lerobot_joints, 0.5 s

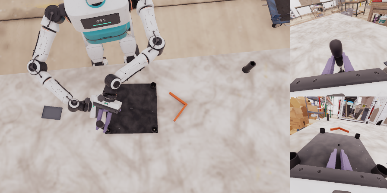R joints 63 37 -75 75 -44 44 -78, 577 -11 28, 17 92 -37, 98 -18 0, 17. L joints 93 6 -81 66 -122 52 -143, 707 -101 205, 71 -43 -56, -52 -85 -1, 29. Torso joints 215. Base. Camera 902 91 1375, -26 5 -96, 20 98 -1
{"right_j1.pos": 63.3, "right_j2.pos": 36.6, "right_j3.pos": -75.3, "right_j4.pos": 75.0, "right_j5.pos": -43.5, "right_j6.pos": 43.7, "right_j7.pos": -77.7, "right_grip.pos": 13, "left_j1.pos": 93.4, "left_j2.pos": 6.3, "left_j3.pos": -81.3, "left_j4.pos": 66.2, "left_j5.pos": -121.6, "left_j6.pos": 51.6, "left_j7.pos": -142.6, "left_grip.pos": 23, "t1.pos": 214.9, "forward.pos": 0.0, "left.pos": 0.0, "turn_left.pos": 0.0}

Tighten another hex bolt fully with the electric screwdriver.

{"right_j1.pos": 63.3, "right_j2.pos": 36.6, "right_j3.pos": -75.7, "right_j4.pos": 74.8, "right_j5.pos": -43.8, "right_j6.pos": 43.7, "right_j7.pos": -77.5, "right_grip.pos": 13, "left_j1.pos": 93.4, "left_j2.pos": 6.3, "left_j3.pos": -81.2, "left_j4.pos": 66.2, "left_j5.pos": -121.6, "left_j6.pos": 51.7, "left_j7.pos": -142.5, "left_grip.pos": 0, "t1.pos": 214.8, "forward.pos": 0.0, "left.pos": 0.1, "turn_left.pos": 0.0}
